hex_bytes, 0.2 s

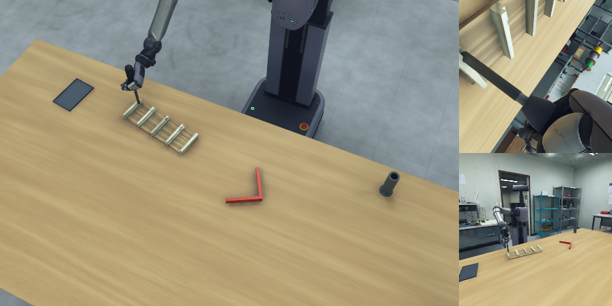R -421 1422 1186, -86 42 -29, 35 8 -93, 0, tips 11 39 100, 18 36 103, 4 29 97, -9 34 66. Base. Camera 1552, -1 85 53, 100 1 0

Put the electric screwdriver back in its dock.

800800800800800800FFF800800800800800800800800800800800800800800800
